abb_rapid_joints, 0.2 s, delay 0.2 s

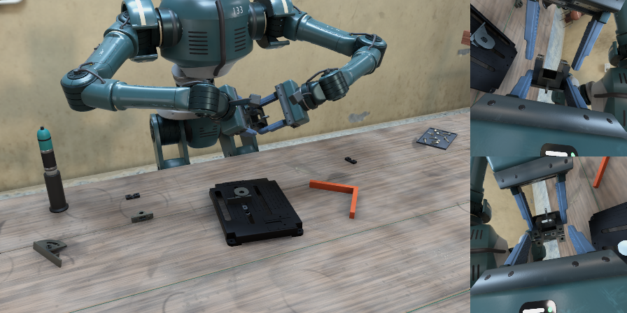R joints 72 37 -78 93 -46 75 -23, 383 -23 218, -50 71 -50, 70 0 -71, 75. L joints 75 38 -84 95 -43 70 -26, 373 18 206, -50 -70 -50, -70 0 71, 59. Torso joints 377. Base. Camera 1364 -460 655, -82 34 -45, 38 92 0
T_ROB_R: MoveAbsJ [72.1,37.4,-77.7,93.4,-45.8,74.8,-23.5], vmax, fine, tool0;
T_ROB_R: g_MoveTo 74.6;
T_ROB_L: MoveAbsJ [75.0,38.1,-84.4,95.4,-43.1,70.5,-26.1], vmax, fine, tool0;
T_ROB_L: g_MoveTo 59.3;
Set_torso [376.8];
Set_base [0.0,0.0,0.0];

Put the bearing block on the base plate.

T_ROB_R: MoveAbsJ [71.6,37.0,-78.0,94.0,-46.4,73.8,-23.2], vmax, fine, tool0;
T_ROB_R: g_MoveTo 69.6;
T_ROB_L: MoveAbsJ [75.0,38.1,-84.4,95.4,-43.1,70.5,-26.2], vmax, fine, tool0;
T_ROB_L: g_MoveTo 47.0;
